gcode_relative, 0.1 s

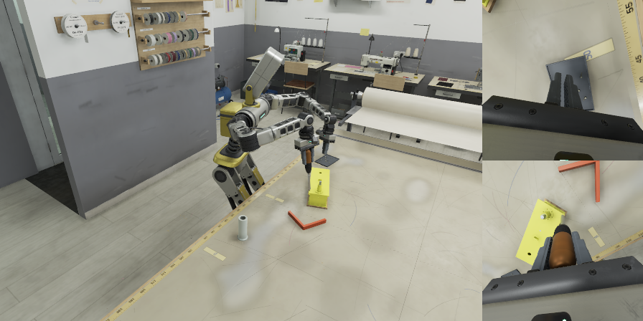R 436 -261 257, 16 -1 -99, -63 -77 -10, 33. L 460 223 81, 0 -22 -97, -63 75 -18, 7. Base. Camera 639 -1623 982, -33 81 -48, 93 38 1

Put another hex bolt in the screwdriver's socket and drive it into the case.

T1 G91 G1 X0.0 Y0.0 Z0.0 A0.0 B0.0 C0.0 S0.0
T2 G91 G1 X3.5 Y17.1 Z-7.8 A3.1 B0.2 C-2.5 S8.7
